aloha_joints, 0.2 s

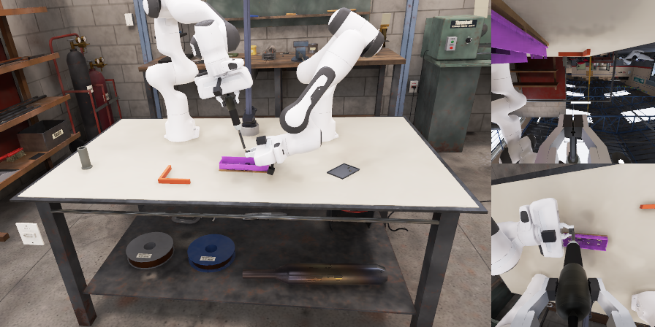R joints 32 2 4 121 14 50 -148, 511 1 318, 0 23 -97, -7 -97 -23, 35. L joints -36 46 53 131 80 42 20, 509 60 109, 0 -97 -23, 100 0 0, 2. Camera 1770 240 674, -89 -14 -43, -13 99 -5
[-0.632, 0.808, 0.926, 2.285, 1.405, 0.728, 0.346, 0.02, 0.561, 0.035, 0.071, 2.106, 0.247, 0.872, -2.589, 0.44]

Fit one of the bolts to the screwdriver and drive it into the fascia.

[-0.632, 0.808, 0.926, 2.285, 1.405, 0.728, 0.346, 0.00, 0.561, 0.040, 0.072, 2.112, 0.250, 0.860, -2.592, 0.00]
